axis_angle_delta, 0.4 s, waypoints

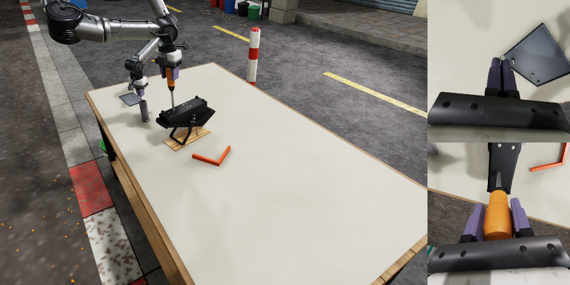R 520 -169 338, -1 1 -100, 100 1 -1, 37. L 131 44 65, 0 7 -100, -99 -16 -2, 2. Base. Camera 1166 -1004 788, -37 70 -61, 88 47 0

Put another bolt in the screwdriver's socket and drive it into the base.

right position: 0.0 0.0 -0.4; rotation: 0.00 -1.00 0.02 0.5; gripper: 0.0
left position: 4.6 0.4 0.8; rotation: -0.50 -0.20 0.84 28.1; gripper: 0.0
